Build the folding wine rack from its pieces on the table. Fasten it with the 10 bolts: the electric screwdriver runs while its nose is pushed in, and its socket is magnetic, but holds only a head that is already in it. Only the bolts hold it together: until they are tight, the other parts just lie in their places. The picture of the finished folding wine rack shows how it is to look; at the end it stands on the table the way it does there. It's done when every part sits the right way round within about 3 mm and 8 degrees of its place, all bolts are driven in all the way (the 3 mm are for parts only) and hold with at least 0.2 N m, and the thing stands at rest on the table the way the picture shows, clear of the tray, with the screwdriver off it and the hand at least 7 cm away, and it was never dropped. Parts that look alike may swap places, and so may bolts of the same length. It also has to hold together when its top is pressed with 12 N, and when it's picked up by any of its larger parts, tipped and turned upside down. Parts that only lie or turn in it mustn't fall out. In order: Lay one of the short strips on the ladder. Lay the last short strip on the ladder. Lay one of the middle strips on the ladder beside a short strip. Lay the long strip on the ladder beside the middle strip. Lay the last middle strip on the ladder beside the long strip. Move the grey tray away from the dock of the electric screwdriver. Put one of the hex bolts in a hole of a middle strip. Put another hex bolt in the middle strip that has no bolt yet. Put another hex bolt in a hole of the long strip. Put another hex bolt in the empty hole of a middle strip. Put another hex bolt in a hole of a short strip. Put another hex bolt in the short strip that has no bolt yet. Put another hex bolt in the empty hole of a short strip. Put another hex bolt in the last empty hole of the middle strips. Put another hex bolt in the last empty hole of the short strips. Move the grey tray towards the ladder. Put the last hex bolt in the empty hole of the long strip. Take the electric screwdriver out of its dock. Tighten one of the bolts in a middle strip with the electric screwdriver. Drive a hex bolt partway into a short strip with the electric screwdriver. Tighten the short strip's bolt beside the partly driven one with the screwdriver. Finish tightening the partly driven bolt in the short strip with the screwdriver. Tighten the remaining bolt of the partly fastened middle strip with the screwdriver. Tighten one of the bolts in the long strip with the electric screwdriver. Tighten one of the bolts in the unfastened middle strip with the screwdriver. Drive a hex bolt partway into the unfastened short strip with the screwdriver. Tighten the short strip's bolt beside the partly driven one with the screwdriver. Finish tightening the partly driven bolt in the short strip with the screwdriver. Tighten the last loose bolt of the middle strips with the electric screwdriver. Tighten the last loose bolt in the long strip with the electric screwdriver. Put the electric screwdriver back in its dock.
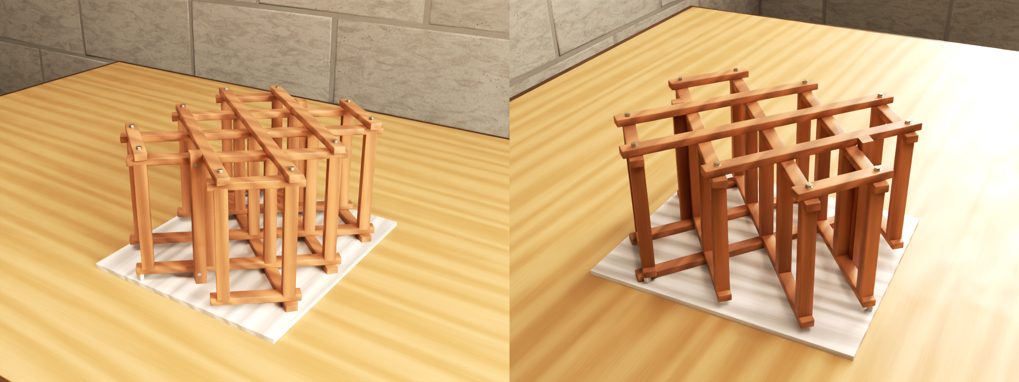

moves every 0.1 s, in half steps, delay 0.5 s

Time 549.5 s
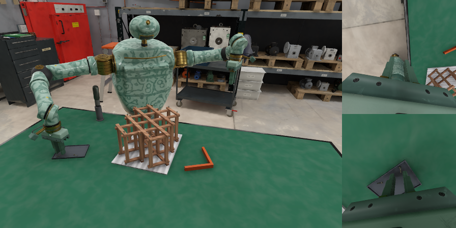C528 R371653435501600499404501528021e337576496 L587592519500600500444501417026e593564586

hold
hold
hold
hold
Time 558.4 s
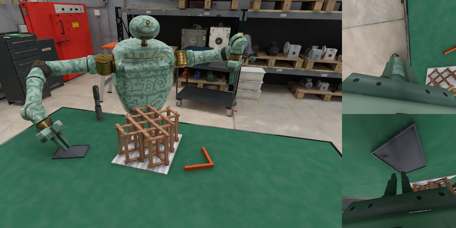C528 R381648436558580484524502597013e330574508 L587592519500600500444501417026e593564586

hold
hold
hold
hold
hold
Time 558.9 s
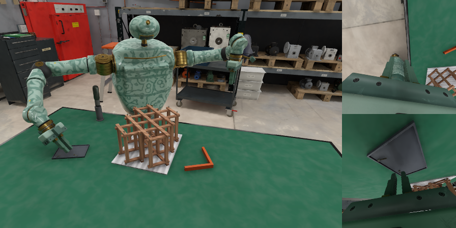C528 R382651436558580484525501597013e331574507 L587592519500600500444501417026e593564586

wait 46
R501490502
R502480499500502500500
R502474493507508502500
R502476487515516506500
R503484484518522509500
R503490484520526510504
R502494489520528510500
R501498491520528510500
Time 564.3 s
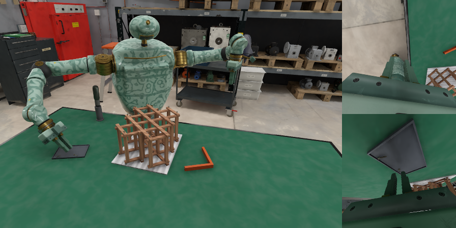C528 R382649436558580484525501597013e331574508 L587592519500600500444501417026e593564586

R503498495518528511500
R503498497518530511500
R504496499518532511500
R506498498516530511505
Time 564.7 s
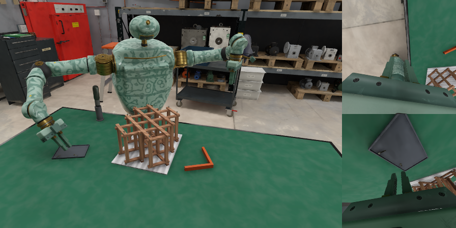C528 R383645433552585486539491591017e332574505 L587592519501600500444501417026e593564586

R506500500516530511500
R505500503515532512503
R504500505515532512500
R504500507515532512500
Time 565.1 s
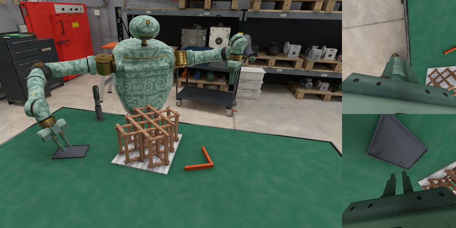C528 R383645432542590489559482578017e333575502 L587592519501600500444501417026e593564586

R505500509513532513500
R506500511511532513500
R506502513511532513504
R507502515511534513500
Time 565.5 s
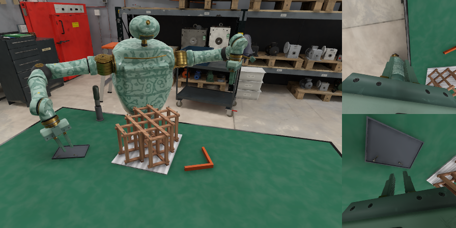C528 R384645432531595491579479557022e335576499 L587592519501600500444501417026e593564586

R508502516508534512500
R508502518508532512497
R507502521509532514500
R507504521507532515500
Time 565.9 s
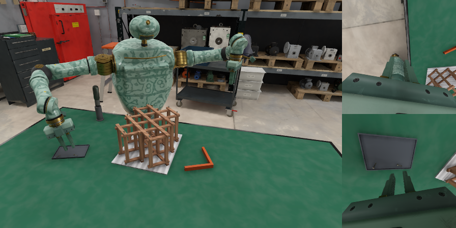C528 R385645434520598494592483535021e336576497 L587592519501600500444501417026e593564586

R509504520504530513500
R508506523504526511500
R506514519503518508500
R504524511501512504500
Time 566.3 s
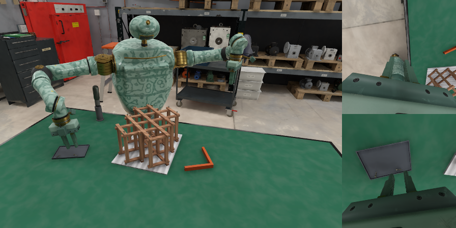C528 R387646437510599497599490510022e337577495 L587592519501600500444501417026e593564586

R500524506
R497518503
R498508501
hold
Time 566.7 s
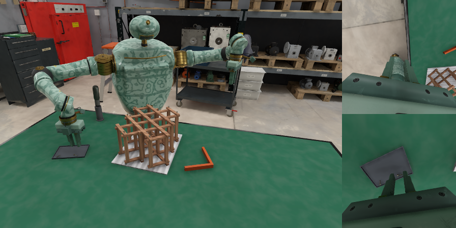C528 R388647441501600499600499490022e338578493 L587592519500600500444501417026e593564586

hold
hold
hold
hold
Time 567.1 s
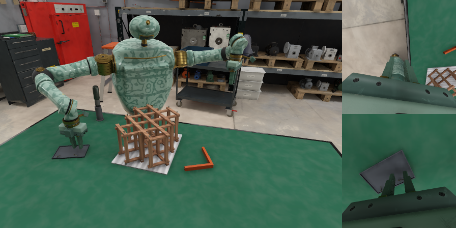C528 R389651443500600500599500485022e339579493 L587592519500600500444501417026e593564586

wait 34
R499500498
R499500496
R497502491
R497502486
R498504482501500502500
R498506482
R499510485e509498489
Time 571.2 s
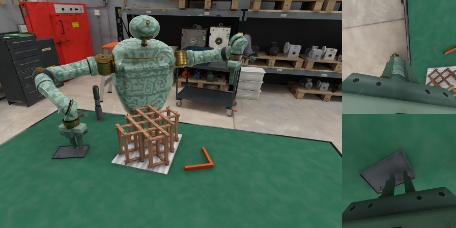C528 R389652443500600500599500485022e339579493 L587592519500600500444501417026e593564586

R499510490
R500508494
R499510498
R499508498
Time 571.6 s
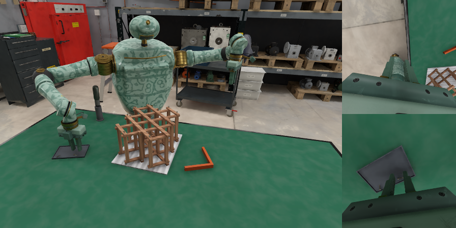C528 R388652440499600500599501485022e340580491 L587592519501600500444501417026e593564586

R500508500
hold
R501504502
hold
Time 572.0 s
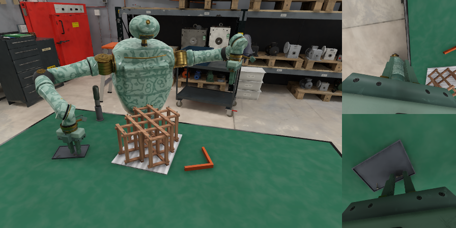C528 R388655437499600500599501485022e342580489 L587592519500600500444501417026e593564586

R501502502
R501500502500500500493
hold
hold
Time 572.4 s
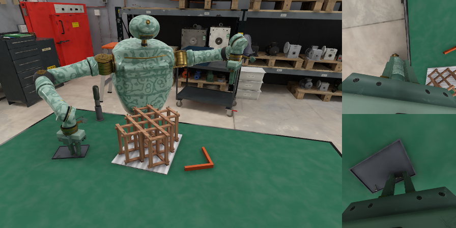C528 R388656437499600500599501485022e342580489 L587592519500600500444501417026e593564586

hold
hold
hold
hold
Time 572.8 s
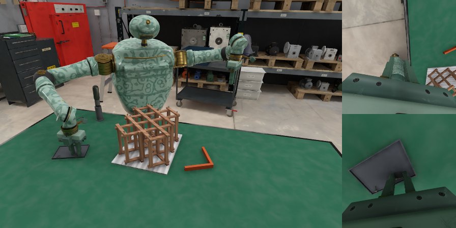C528 R388657437499600500599501485021e342581489 L587592519500600500444501417026e593564586

R503498503
R504498507
R504498507
R504500507
R504500507
R506500504
R503500503
